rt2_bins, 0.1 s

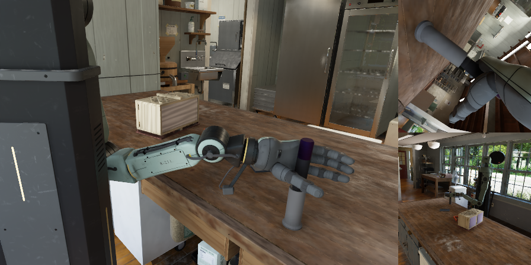R -139 -605 154, -77 -64 -7, 64 -76 -8, 115, tips 19 -13 147, 27 125 149, 5 125 150, -16 126 145. Base. Camera -622 -312 425, 95 -3 -32, -3 -100 2

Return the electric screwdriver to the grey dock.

0 136 134 130 128 128 128 0 128 128 128 128 128 128 128 128 128 128 128 128 128 128 128
